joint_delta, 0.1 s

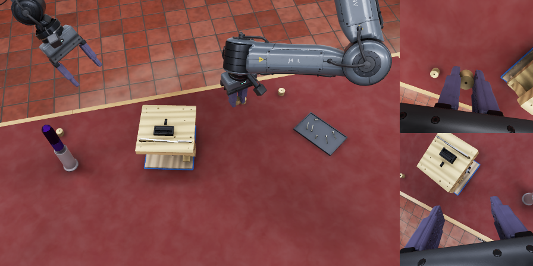R joints 84 67 -109 114 -47 10 -114, 401 -224 306, 0 52 -86, 94 -30 -18, 72. L joints 33 39 -85 120 -80 -54 37, 192 142 145, 0 -1 -100, 80 -60 1, 22. Torso joints 605. Base. Camera 874 406 1078, -47 -28 -84, -46 89 -4

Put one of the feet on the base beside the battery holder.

R501501501501499501501500 L621429434462481584532478 T499
